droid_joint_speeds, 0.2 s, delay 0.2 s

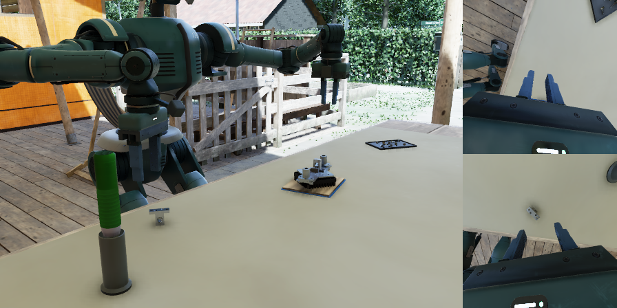R joints 83 72 -84 110 -92 90 15, 411 -350 124, 0 0 -100, 39 -92 0, 58. L joints 54 72 -39 109 -94 109 134, 398 391 182, 0 0 -100, 98 22 0, 24. Torso joints 327. Base. Camera 1084 -836 379, -65 71 -26, 74 67 -1

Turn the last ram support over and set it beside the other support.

[-0.10, -0.08, 0.02, 0.00, -0.08, -0.04, 1.38, 0.48, 0.00, 0.00, 0.00, 0.00, 0.00, 0.00, 0.00, 0.78, 0.000, 0.000, 0.000, 0.00]
